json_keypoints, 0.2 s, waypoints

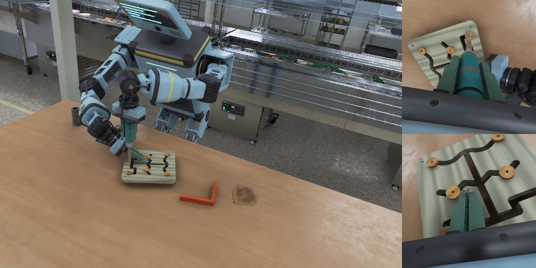R 529 126 54, -28 78 -56, 94 34 0, 3. L 628 143 217, 1 0 -100, 0 -100 0, 30. Base. Camera 1470 762 838, -81 -32 -50, -42 90 11
{"right": {"points": [562.7, 32.4, 121.9, 518.5, 121.8, 54.2, 539.9, 129.4, 54.2]}, "left": {"points": [626.7, 142.7, 337.4, 627.6, 117.8, 217.4, 627.6, 167.9, 217.4]}, "base": [0.0, 0.0, 0.000]}

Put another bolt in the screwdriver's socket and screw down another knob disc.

{"right": {"points": [561.8, 28.9, 135.0, 517.1, 123.9, 76.0, 535.9, 130.6, 75.9]}, "left": {"points": [577.3, 140.9, 385.1, 578.1, 130.4, 265.1, 578.1, 151.7, 265.1]}, "base": [-0.3, 0.0, 0.000]}
